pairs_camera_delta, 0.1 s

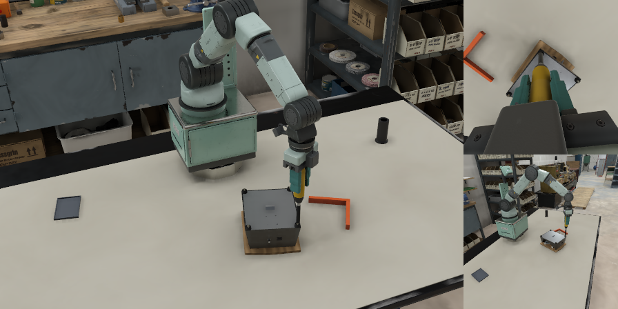R 186 81 1638, 3 84 54, -64 43 -63, 30. Camera 1198, -3 -84 -54

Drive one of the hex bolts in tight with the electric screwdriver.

position x=+0 y=+0 z=-1 rotation rx=+0.1 ry=+1.9 rz=+1.2 grip=-30
